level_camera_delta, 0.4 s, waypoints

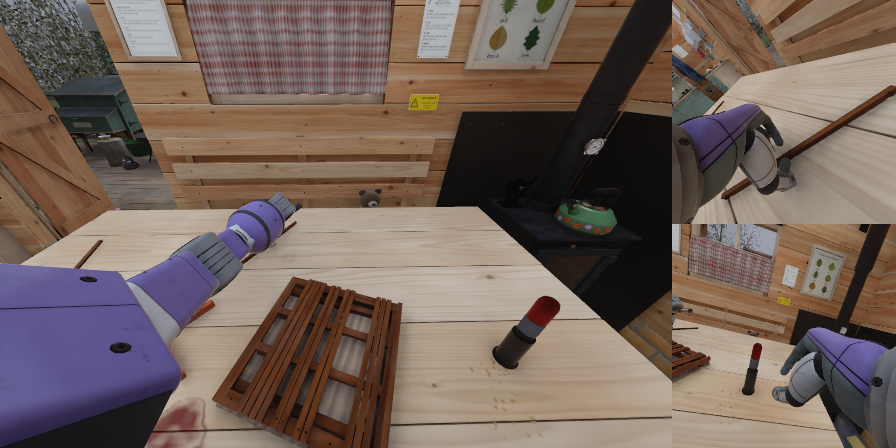R 440 286 31, -30 83 48, 21 -43 88, 11, tips 15 29 124, 15 65 125, 7 44 74, -10 40 66. L -256 505 632, -6 100 3, 86 7 -50, 12, tips 17 -28 106, 17 -66 108, 6 -43 74, -10 -40 66. Base. Head 38 34. Camera 517, 0 55 83, 100 0 0

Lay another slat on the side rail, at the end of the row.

R500500500500500500499t500500500i500500500r499500499 L499519501500500500499t500500500i501500500m500500500r500500500 B500500500
